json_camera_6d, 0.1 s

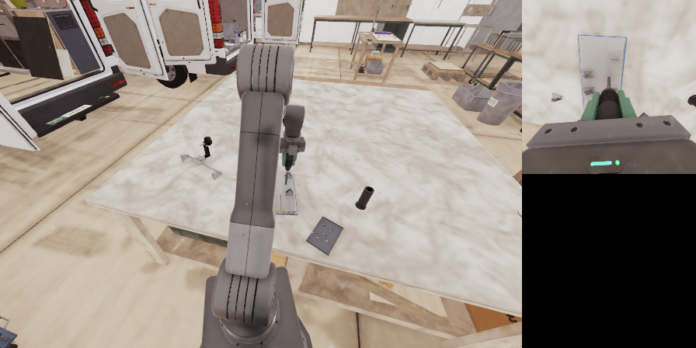R 122 -50 877, 0 73 69, 100 -6 7, 32. Base. Camera 736, 0 -73 -68
{"arm": {"position": [0.122, -0.050, 0.877], "rotation": [-0.091, -0.684, 0.723, 0.996, -0.059, 0.069], "gripper": 0.032}, "base": [0.000, 0.000, 0.000]}

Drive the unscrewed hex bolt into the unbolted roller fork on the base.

{"arm": {"position": [0.121, -0.052, 0.874], "rotation": [-0.100, -0.683, 0.723, 0.995, -0.065, 0.076], "gripper": 0.000}, "base": [0.000, 0.000, 0.000]}
